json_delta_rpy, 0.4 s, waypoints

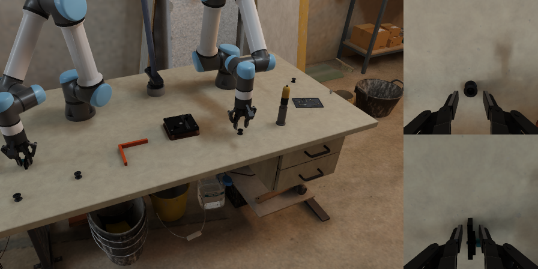R 394 -683 797, 0 0 -100, -23 -97 0, 30. L 531 244 816, -1 0 -100, -9 -100 0, 45. Camera 1672 -469 1715, -74 33 -59, 40 91 1

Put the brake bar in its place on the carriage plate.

{"right": {"position": {"x": 0.8, "y": 1.2, "z": -1.0}, "grip": 0.00}, "left": {"position": {"x": 0.1, "y": -0.1, "z": 0.1}}}
